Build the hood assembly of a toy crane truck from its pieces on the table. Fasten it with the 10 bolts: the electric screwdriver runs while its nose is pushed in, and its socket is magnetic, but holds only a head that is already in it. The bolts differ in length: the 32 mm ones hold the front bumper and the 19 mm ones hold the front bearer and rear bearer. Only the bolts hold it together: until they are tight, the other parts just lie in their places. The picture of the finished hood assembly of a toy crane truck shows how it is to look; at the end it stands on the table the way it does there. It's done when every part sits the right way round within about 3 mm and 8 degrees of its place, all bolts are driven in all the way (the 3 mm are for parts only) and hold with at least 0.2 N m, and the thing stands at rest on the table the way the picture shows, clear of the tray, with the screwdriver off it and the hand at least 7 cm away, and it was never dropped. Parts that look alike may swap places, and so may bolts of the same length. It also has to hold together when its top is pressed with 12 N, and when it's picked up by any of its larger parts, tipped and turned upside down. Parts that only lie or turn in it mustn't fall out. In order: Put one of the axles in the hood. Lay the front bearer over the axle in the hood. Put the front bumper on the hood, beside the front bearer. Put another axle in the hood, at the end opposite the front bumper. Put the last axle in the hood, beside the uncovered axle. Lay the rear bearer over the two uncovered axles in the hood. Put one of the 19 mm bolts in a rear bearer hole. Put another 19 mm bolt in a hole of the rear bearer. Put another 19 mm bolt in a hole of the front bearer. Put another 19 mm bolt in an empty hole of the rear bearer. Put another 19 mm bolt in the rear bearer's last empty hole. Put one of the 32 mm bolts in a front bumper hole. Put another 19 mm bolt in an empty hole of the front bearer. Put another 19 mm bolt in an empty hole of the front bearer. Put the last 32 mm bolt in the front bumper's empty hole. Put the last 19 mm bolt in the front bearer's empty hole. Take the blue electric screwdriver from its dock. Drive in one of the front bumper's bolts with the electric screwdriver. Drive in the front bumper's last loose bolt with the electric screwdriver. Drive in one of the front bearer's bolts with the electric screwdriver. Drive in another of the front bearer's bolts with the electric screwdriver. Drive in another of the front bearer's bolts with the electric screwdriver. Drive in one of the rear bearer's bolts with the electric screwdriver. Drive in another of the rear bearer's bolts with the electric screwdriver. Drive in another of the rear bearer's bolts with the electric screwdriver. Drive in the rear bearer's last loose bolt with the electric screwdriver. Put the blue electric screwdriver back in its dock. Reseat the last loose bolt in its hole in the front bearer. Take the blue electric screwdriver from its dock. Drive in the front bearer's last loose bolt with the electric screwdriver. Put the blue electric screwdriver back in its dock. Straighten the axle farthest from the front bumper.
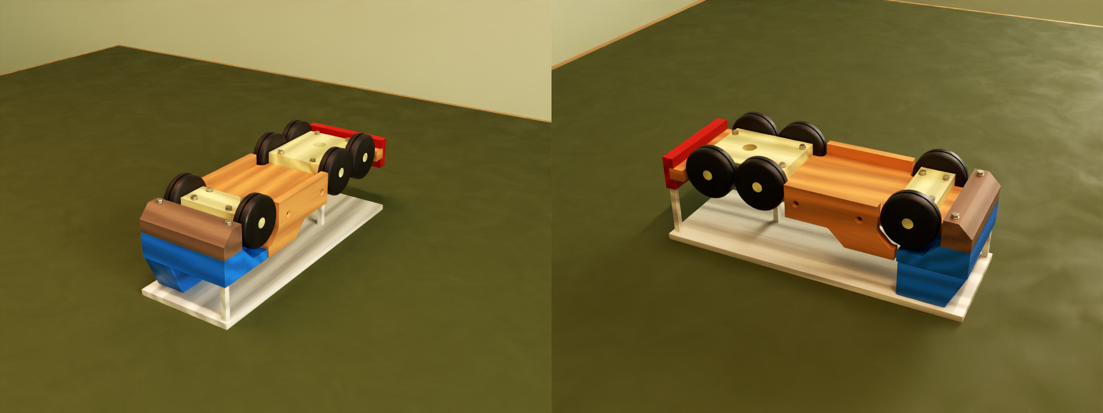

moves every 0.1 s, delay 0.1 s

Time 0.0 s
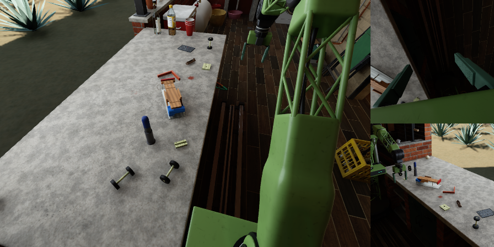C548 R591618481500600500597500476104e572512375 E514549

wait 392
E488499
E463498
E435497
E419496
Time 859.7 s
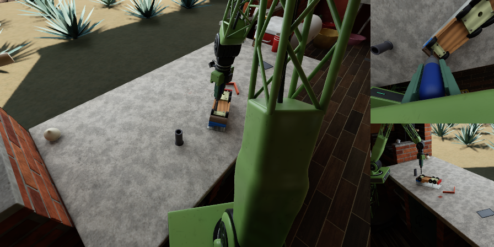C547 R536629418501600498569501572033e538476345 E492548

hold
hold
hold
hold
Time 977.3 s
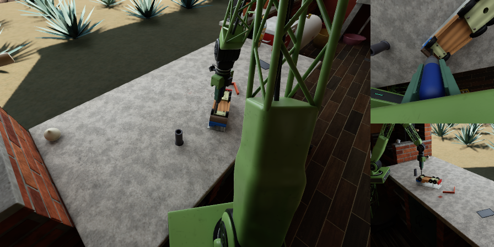C547 R537634418501600496569502572032e538478351 E492548

hold
hold
hold
hold
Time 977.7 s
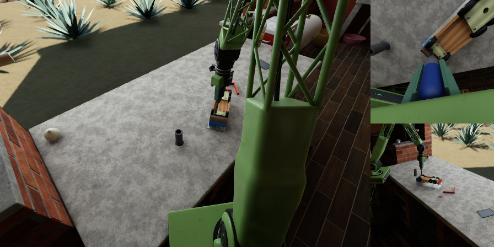C547 R537634418501600496569502572032e538478351 E492548

hold
hold
hold
hold
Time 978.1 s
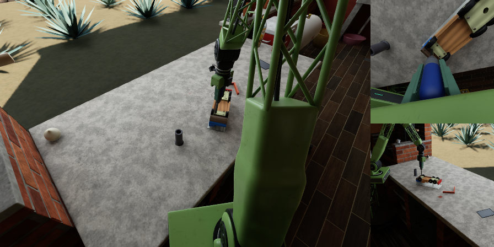C547 R537634418501600496569502572032e538478351 E492548

R500505502
hold
R501506502
hold
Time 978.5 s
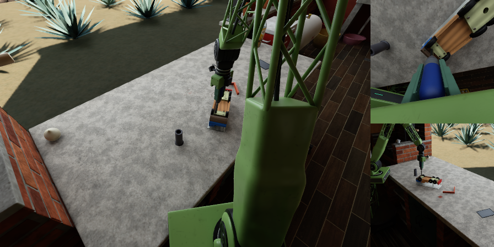C547 R537634418501600496569502572032e538479351 E492548

hold
hold
hold
R500505502
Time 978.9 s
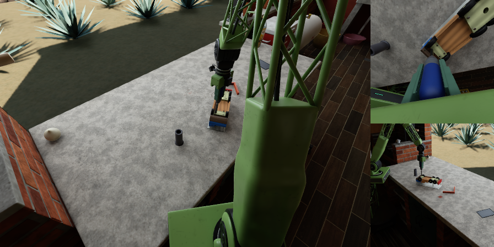C547 R537634418501600496569502572032e538479351 E492548

hold
hold
R501505502
hold
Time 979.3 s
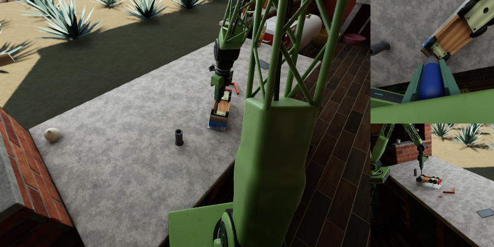C547 R537634418501600495569502572032e538479351 E492548

hold
hold
hold
hold
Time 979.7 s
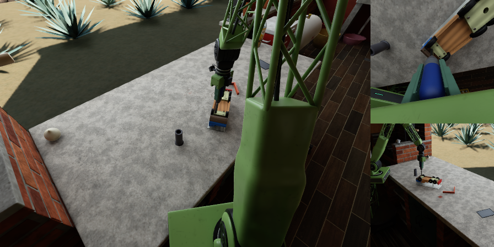C547 R537634418501600496569502572032e538479351 E492548

hold
hold
hold
hold
